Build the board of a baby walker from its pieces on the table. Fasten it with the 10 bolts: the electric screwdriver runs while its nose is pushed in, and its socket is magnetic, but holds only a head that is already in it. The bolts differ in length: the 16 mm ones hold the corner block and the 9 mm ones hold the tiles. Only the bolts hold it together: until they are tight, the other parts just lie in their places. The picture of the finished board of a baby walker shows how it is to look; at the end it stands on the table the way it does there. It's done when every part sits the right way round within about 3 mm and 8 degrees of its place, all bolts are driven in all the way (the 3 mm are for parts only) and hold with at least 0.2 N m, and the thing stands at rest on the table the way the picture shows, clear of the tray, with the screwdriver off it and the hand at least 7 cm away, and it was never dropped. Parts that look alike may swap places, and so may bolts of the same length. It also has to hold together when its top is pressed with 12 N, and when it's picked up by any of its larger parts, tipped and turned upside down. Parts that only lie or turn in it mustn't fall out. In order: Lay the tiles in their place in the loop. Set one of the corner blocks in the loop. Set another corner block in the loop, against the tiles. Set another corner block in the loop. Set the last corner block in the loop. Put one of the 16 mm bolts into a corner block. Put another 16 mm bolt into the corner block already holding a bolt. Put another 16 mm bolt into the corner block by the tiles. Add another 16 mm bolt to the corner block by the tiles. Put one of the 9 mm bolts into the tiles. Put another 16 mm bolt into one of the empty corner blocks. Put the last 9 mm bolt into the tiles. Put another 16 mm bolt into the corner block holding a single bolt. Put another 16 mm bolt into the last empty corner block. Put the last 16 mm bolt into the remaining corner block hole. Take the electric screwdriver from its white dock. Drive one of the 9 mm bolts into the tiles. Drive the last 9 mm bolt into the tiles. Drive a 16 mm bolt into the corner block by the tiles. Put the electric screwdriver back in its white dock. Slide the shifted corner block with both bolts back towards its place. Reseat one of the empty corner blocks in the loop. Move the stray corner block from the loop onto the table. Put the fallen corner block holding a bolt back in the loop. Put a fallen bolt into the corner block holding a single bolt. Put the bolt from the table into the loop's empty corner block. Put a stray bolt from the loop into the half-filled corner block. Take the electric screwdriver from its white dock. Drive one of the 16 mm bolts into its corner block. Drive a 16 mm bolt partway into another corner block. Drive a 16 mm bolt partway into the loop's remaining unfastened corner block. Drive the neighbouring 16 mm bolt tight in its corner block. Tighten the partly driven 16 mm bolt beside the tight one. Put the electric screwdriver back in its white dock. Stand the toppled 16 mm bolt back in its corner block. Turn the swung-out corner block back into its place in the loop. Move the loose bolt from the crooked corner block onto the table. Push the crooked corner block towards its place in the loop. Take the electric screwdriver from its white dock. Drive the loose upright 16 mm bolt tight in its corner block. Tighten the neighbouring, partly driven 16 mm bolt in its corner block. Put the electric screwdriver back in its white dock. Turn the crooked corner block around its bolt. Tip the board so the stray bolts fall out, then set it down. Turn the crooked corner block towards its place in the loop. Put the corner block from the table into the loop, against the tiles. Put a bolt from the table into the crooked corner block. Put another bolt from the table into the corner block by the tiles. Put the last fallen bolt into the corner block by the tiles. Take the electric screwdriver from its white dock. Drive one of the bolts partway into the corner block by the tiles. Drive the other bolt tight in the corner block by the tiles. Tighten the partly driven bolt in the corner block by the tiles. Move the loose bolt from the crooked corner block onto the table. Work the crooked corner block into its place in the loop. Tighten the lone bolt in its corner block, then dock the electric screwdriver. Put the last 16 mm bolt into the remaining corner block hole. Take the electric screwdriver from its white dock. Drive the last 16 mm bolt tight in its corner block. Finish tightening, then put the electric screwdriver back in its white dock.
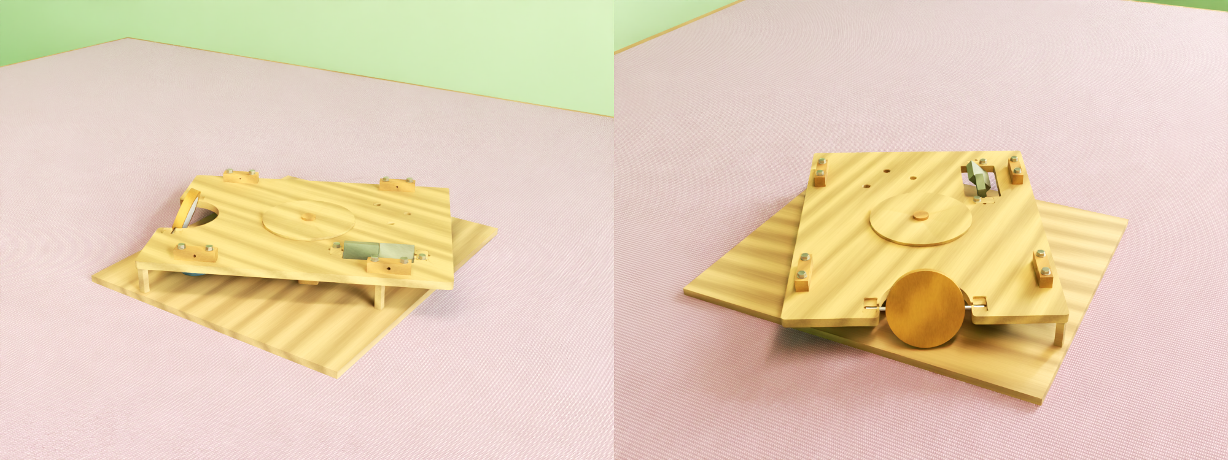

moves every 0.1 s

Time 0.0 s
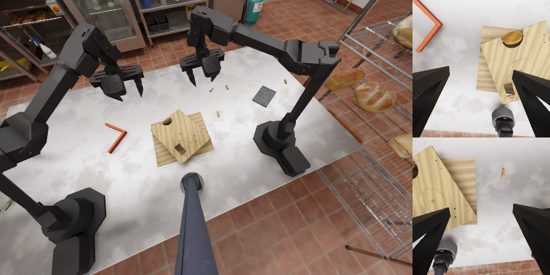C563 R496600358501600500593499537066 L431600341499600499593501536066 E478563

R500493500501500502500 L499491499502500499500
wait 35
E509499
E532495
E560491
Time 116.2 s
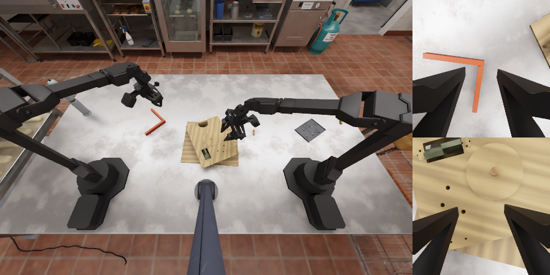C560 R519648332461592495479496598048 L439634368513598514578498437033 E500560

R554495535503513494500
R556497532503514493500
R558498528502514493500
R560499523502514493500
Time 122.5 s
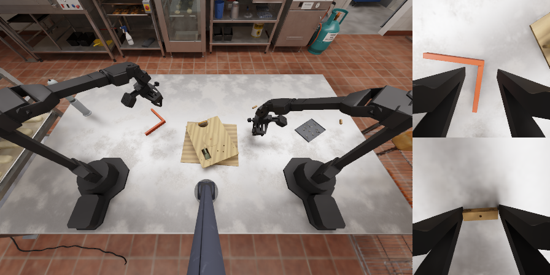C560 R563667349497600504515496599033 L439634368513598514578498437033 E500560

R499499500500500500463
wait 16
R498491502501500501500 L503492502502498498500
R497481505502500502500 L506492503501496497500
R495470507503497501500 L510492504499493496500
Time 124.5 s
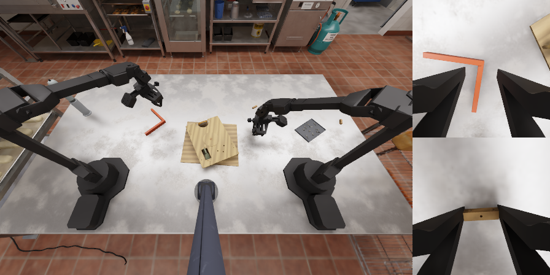C560 R563667348498600503515497599033 L439634368513598514579498439033 E500560

R492460510505492499500 L515491505498489494500
R489463512506487496500 L519490505496485493500
R488473512505482493500 L522489504495482493500
R486482513505479491500 L524488504494480492500
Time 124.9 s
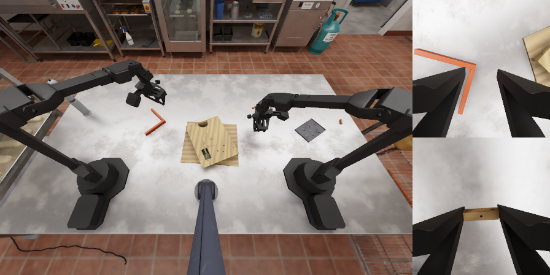C560 R562659350502600506504494600033 L443633370517598512588491453033 E500560

R486489514505478490500 L525488503493480492500
R486493515506478490500 L525487502493480492500
R485493516506478490500 L525487502493480492500
R484492516506478490500 L525487501492479492500
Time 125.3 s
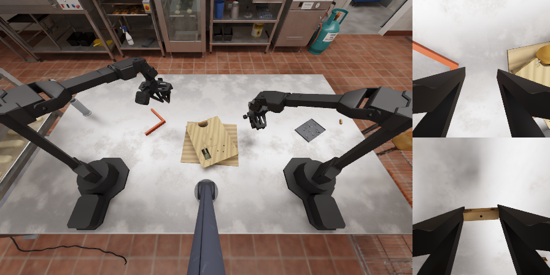C560 R558657354512599512478491597033 L450631370522597507595481476033 E500560

R483491516506479489500 L526487501492479492489
R482491516507479489500 L526487501491480493500
R481490516507479489500 L526487501491480493500
R480489516507479488500 L526487500491480493500
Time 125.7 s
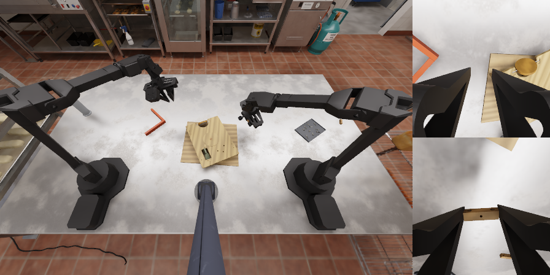C560 R554656358521595521455490589033 L457630370527596503596473503022 E500560

R479489516507479488500 L526487499491480494500
R478488515507479488500 L526487499491480494500
R477488515507479488500 L526487498490481494500
R476487515508480488500 L526486498489481494500
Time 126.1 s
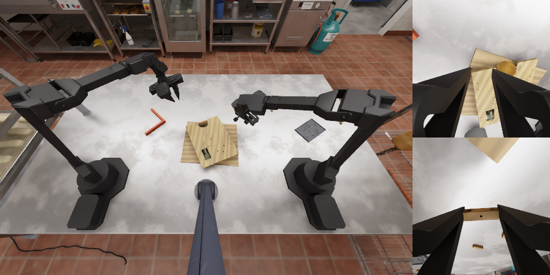C560 R548655361528590532434494575033 L464628370531595499591470529022 E500560

R475486514508480488500 L526486498489481494500
R473485513509480487500 L525485498489481495500
R472484512509480487500 L525485497489481495500
R471483511509481487500 L525485496488481495500
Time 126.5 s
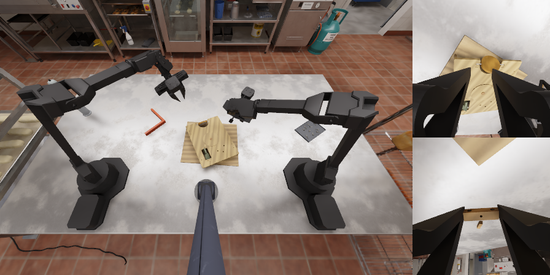C560 R541652365533583546418501558033 L471626369536593493580473553022 E500560

R471482510509481487500 L525485496488482495500
R470480509510482487500 L525485495487482496500
R468480508510482486500 L524485495487482496500
R466479506511482486500 L523485495487482497500
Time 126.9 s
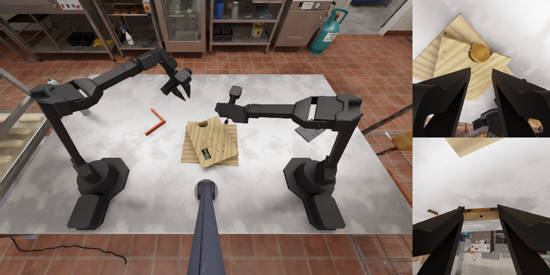C560 R533649367535573559409511540033 L478624368541590488565481574022 E500560

R465479503511483486500 L523485495487482497500
R464478502512483486500 L523485494486483497500
R463476500512483486500 L523484493486483497500
R461475498513484486500 L523485492486484497500
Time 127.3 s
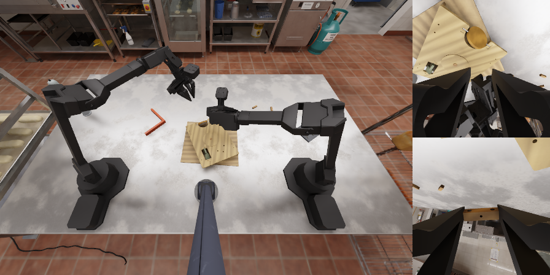C560 R522645367533560573406524524033 L484622366545587482547494588022 E500560

R461474496514484486500 L523485492486484498500
R460473493514485486500 L522488491486485498500
R459472491515485486500 L522490490487487499500
R459472488515486487500 L521496489489489499500
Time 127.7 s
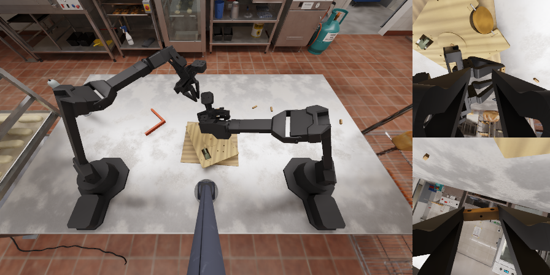C560 R511639365529544585408539511033 L491620364549584476530509595022 E500560

R460472486515487488500 L521502488491491499500
R464474485514489490500 L519506489
R470475486513492491500 L516507492
R477478488511494494500 L510506494
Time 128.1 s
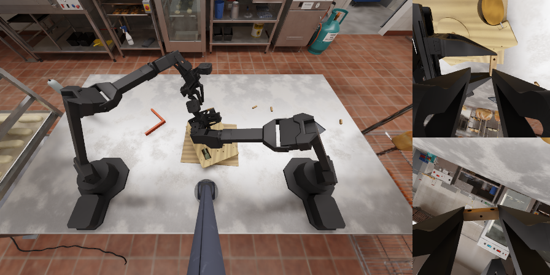C560 R500634360522528593414550505033 L496623361550582474523517596022 E500560

R483479491509495496500
R488482494506497498500
L502496499500500499500
hold
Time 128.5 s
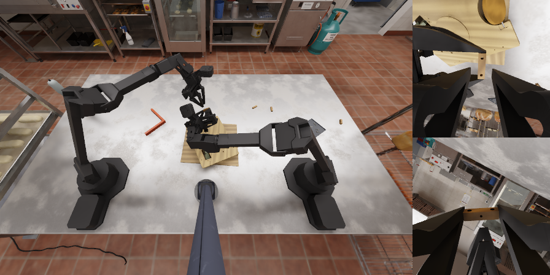C560 R496631358520521596417555505033 L497625360550582474522517596022 E500560

hold
hold
hold
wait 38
L503493499500500498503
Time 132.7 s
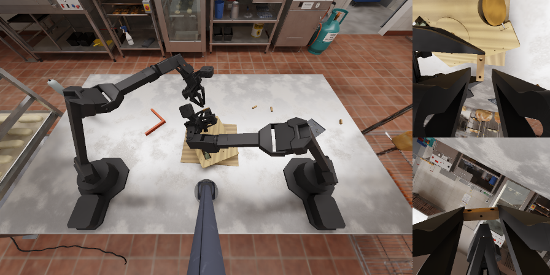C560 R495631358520521596417555505033 L497626360550582473522518596022 E500560

L505495498499501498500
L508498496498502498500
L509500495498502498496
L510501494498502498500
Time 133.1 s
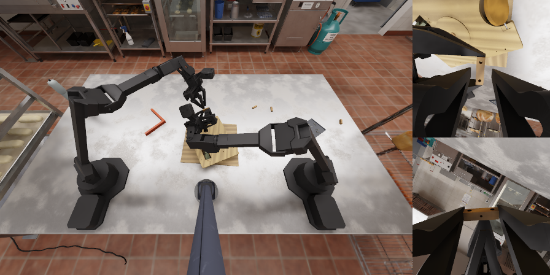C560 R495631358520521596417555505033 L498628359550582470523521595021 E500560

L509502494
L508501495499501498479
hold
hold
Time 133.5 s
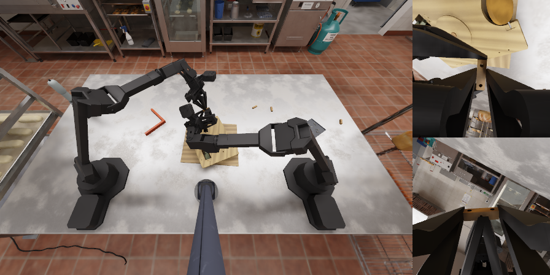C560 R495631358520521596417555505033 L500630358550581469524522595008 E500560

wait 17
L503495498501500499500
hold
hold
hold
hold
hold
hold
hold
hold
hold
hold
hold
hold
hold
hold
R499488501502500502515 L503492499501500498500
R499487501501500503513 L502486500
R500486501 L501483500502500497500
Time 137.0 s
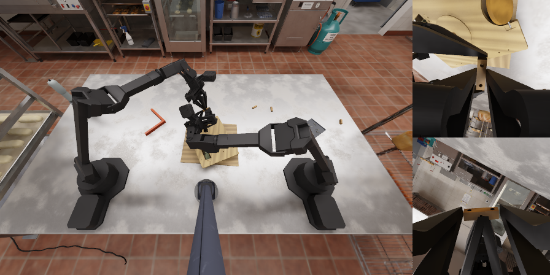C560 R495631358520520596417555505043 L500630358550581469524522595008 E500560

R500486501
R499485498
R497482492
R498479484500501506500
R501475477498502511500
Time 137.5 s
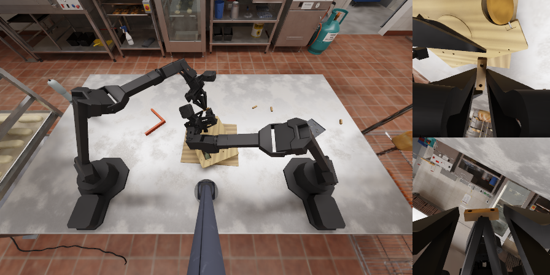C560 R496631357520521596417555506046 L500630358550581468524522595008 E500560

R505473476496503517500 L500479501
R512471483494505522500 L496470503503500496500
R517475492492507524500 L492467503505502497500
R521478498491508524500 L488469501508505499500
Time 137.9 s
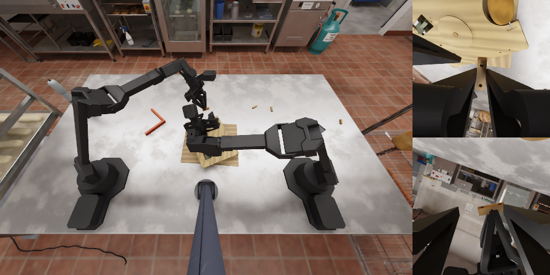C560 R498629350520530593409540507046 L499629358549581468524523594008 E500560

R521480500491509524500 L486475497512510501500
R521480500491509524500 L487483491516513502500
R521481498491509524500 L489492486517516503500
R521482497491510524500 L490498483517517504500
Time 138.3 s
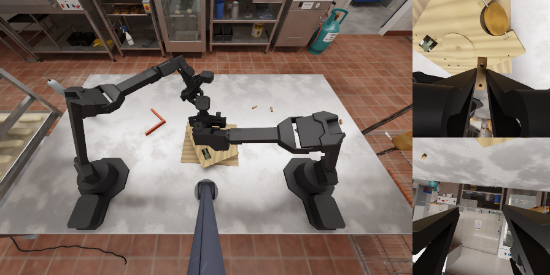C560 R504627350521545587403519514046 L494628357541587472535513593008 E500560

R521483495491510523500 L490501483516518504500
R521484494492511523500 L489502485516518504500
R520484492492511523500 L488502486516518504500
R519484492492511523500 L488501487516518504500
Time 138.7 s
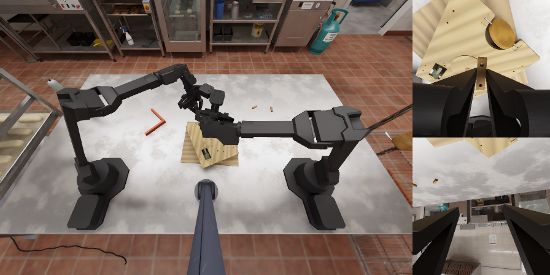C560 R510626348520557579403498525046 L491635352529593478553503585008 E500560

R519485491492512522500 L488500486515518504500
R519485491492512522500 L488499487515519503500
R519486490491513521500 L487498488514519503500
R518486489491513521500 L487497490514519503500
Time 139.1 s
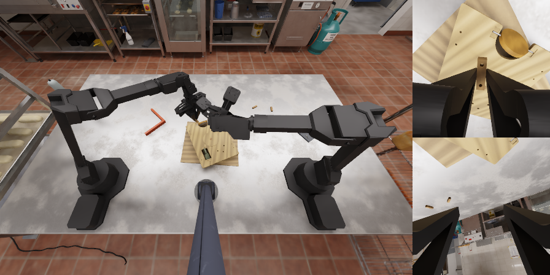C560 R516626344517569571410481539046 L487640348518597486570497571008 E500560

R518486488491513521500 L487497491513519504500
R518487488492514521500 L488497492513519504500
R518487487492514521500 L489498492512519504500
R518487486492515520500 L490501493511518503500
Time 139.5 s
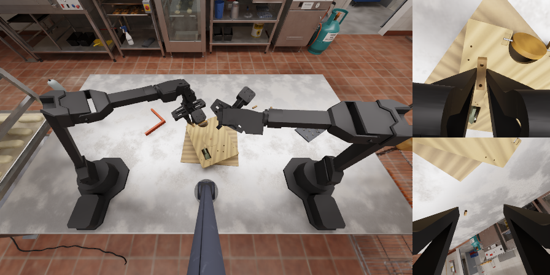C560 R521625340512578561423469555046 L482644345508599494584496554008 E500560

R517488485491515520500 L492507495509515502500
R517488484491515519500 L493516497507511502500
R516489484491515519500 L496518498505507501500
R516489484491515518500 L498515499
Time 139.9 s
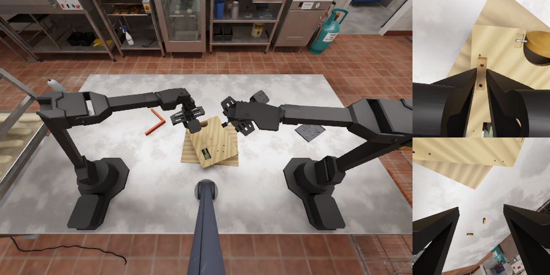C560 R526624335507586551440462571046 L479650343503600500591497542008 E500560

R515489484491516518500 L500510500
R515489484491516518500 L501505500
R514489483490516518500
R514489483490516518500
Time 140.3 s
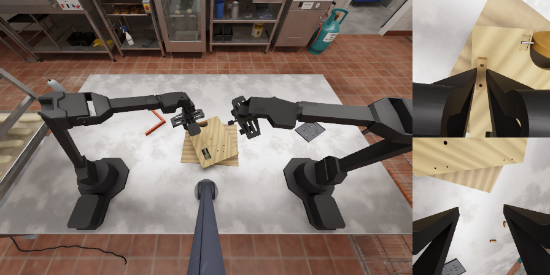C560 R531623330500591541461462584046 L479654343503600501591497541008 E500560

R513490483490517517500
R512490483490517516500
R512490482490517516500
R512490482489517516500
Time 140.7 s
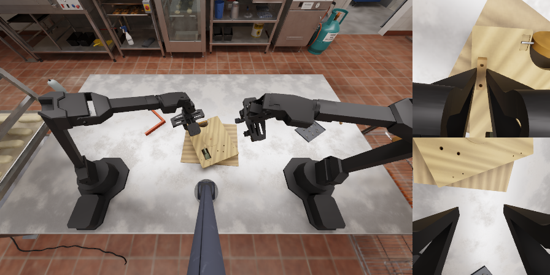C560 R535622325492595531484468593046 L479654343503600501591497541008 E500560

R512490482489517516500
R511490482489517515500
R511490482489517515500
R511490481489517514500
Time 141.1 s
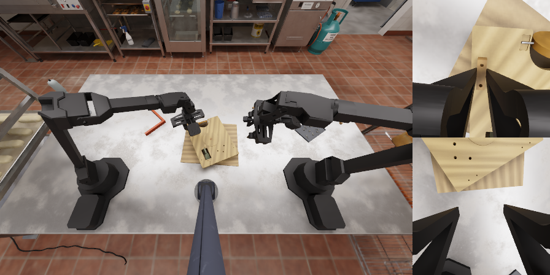C560 R539621319483596522507479598046 L479654343503600501591497541008 E500560

R510491482489516514500
R509491484489515512500
R507492487491513511500
R505493491493510508500
